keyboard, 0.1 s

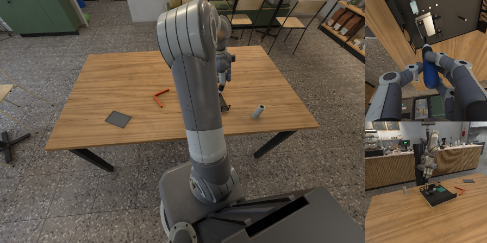R 234 544 639, 31 95 3, 17 -8 98, 25, tips 0 -17 175, 30 5 173, 0 32 180, -30 6 174. Base. Head -22 57. Camera 780, 0 84 55, 100 0 0

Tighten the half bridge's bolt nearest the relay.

> x15
